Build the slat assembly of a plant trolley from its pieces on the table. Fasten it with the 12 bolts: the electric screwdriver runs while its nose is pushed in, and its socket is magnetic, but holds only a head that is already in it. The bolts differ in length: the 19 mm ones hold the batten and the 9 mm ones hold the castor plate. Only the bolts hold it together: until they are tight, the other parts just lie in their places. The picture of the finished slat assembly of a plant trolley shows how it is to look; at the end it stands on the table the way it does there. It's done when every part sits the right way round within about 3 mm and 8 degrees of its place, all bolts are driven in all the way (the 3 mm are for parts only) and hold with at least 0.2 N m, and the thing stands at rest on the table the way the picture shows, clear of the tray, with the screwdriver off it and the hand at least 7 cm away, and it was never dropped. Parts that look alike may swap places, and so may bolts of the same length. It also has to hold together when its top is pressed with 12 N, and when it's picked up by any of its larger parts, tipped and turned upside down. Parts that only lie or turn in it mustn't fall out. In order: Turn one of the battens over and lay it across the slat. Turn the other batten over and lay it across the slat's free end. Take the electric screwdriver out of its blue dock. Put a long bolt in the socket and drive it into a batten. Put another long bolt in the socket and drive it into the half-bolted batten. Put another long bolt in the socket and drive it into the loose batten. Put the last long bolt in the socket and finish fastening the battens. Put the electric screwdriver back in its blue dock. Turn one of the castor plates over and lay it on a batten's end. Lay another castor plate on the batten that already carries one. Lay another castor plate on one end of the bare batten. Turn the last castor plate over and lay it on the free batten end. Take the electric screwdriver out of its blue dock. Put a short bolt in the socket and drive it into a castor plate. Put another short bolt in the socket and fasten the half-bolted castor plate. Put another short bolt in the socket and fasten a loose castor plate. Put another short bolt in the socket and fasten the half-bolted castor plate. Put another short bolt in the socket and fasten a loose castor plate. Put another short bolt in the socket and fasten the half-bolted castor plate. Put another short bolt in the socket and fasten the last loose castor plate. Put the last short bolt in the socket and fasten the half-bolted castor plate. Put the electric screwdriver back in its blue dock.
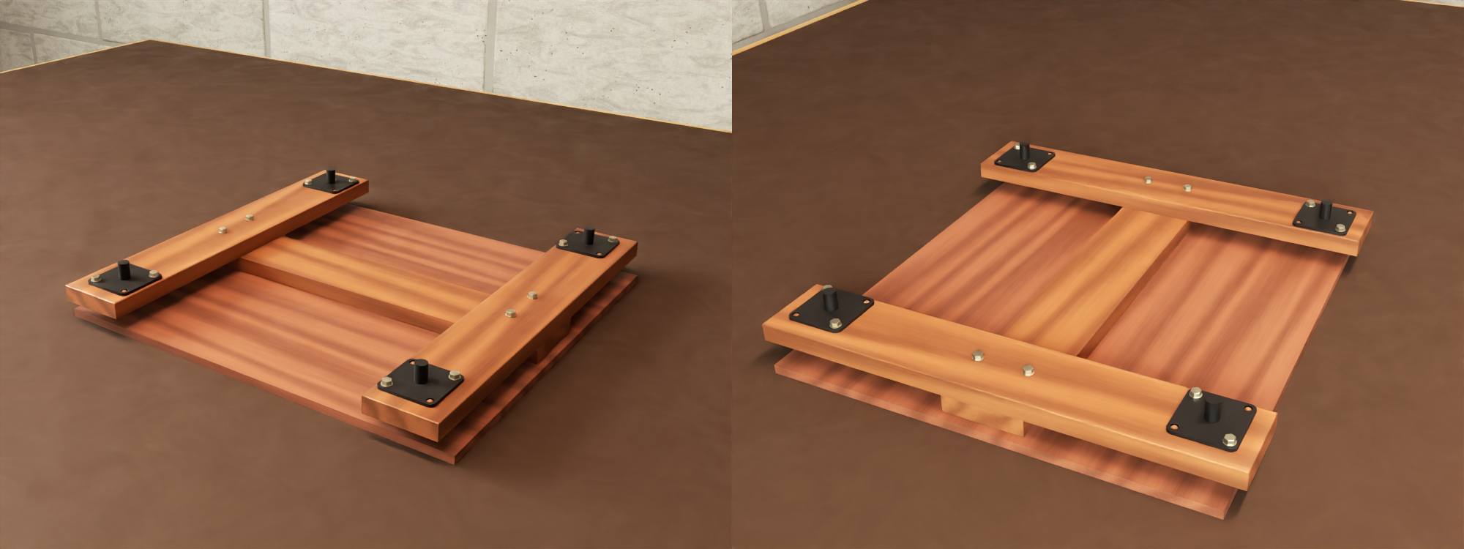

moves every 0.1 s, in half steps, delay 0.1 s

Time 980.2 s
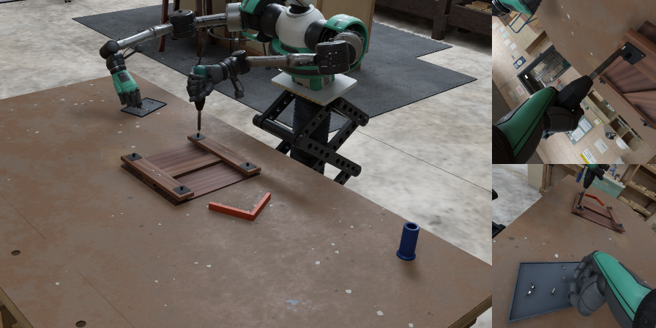C528 R415734797520597512546501411000t517537607i518558608m506544574r490540566l479539560e450677869 L470690722477509403594478475000t536435602i520464573m506466572r491470570l479473568e573654720

L500498500
hold
R500498500
hold
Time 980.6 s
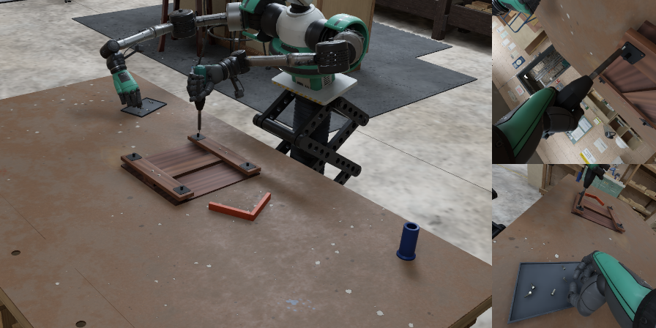C528 R415735797520597512546501411000t517537607i518558608m506544574r490540566l479539560e450678869 L470691722477510403594478476000t536435602i520464573m506466572r491470570l479472568e572654720

Ll498487476
Lt498491494
Lm499491478
hold
L502498501502500501500
hold
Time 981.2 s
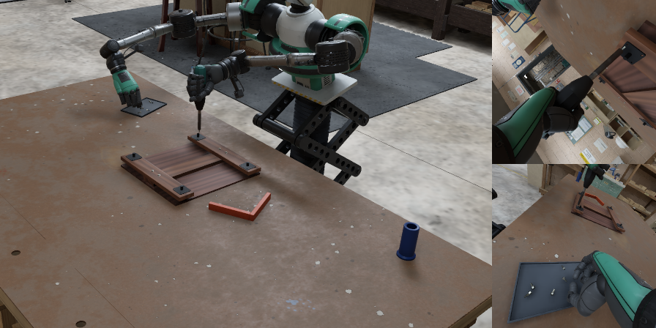C528 R415735797520597512546501411000t517537607i518558608m506544574r490540566l479539560e450678869 L470690722477510403594478476000t537435602i520464573m505466572r491470570l479473568e572654720

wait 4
Lm500491478
Lt497491495
hold
hold
hold
